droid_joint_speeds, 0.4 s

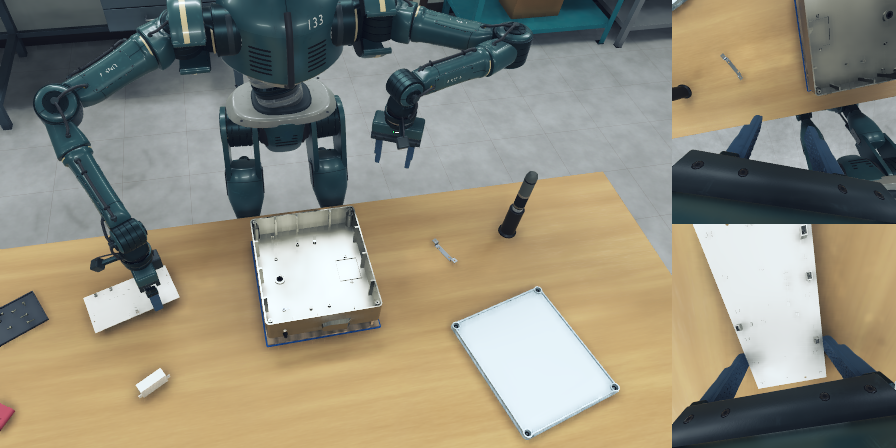R joints 73 62 -108 88 82 -56 100, 428 -391 791, 0 0 -100, -95 -32 0, 103. L joints 93 62 -91 134 92 -90 47, 324 213 1024, 0 0 -100, -42 -91 0, 60. Torso joints 447. Base. Camera 1215 -150 1978, -60 16 -79, 20 98 4

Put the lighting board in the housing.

[0.27, 0.03, 0.10, 0.49, -0.07, -0.38, 0.01, 0.15, -0.01, 0.00, -0.01, 0.00, -0.01, 0.01, 0.00, 0.46, 0.004, 0.000, 0.000, 0.000]
